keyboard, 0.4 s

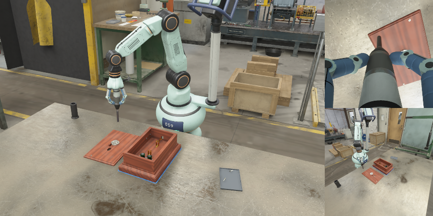R -245 706 1461, -1 100 -1, 20 -1 -98, 29, tips 0 -24 144, 22 13 145, -16 9 143. Base. Camera 907, 1 45 89, 100 -2 0

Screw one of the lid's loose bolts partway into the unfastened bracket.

> d63 f18 s39 i1 q7 x14
